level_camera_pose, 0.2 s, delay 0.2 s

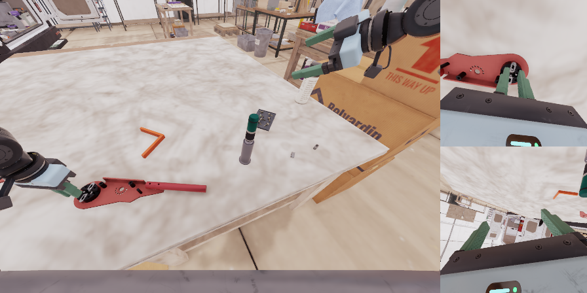R 234 146 453, -60 52 61, -42 44 -79, 110. L -439 418 181, 0 100 0, -100 0 7, 18. Base. Head 0 49. Camera 483, 0 76 65, 100 0 0
R558536363440552561458544421110 L390605295500600500400500507018 B500500500 E500500

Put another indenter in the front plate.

R567546353441568543458519411110 E501500
